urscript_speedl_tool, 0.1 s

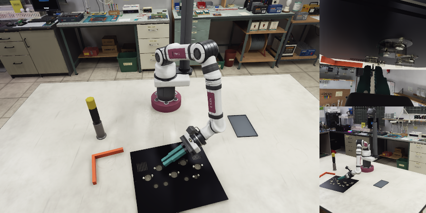R 1 638 460, -83 45 -34, 38 1 -92, 6. Camera 675, -2 62 78, 100 3 0

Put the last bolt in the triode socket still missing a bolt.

speedl(in_tool([0.000, 0.000, 0.000, 0.00, 0.00, 0.00]), a=5)
rq_move(255)
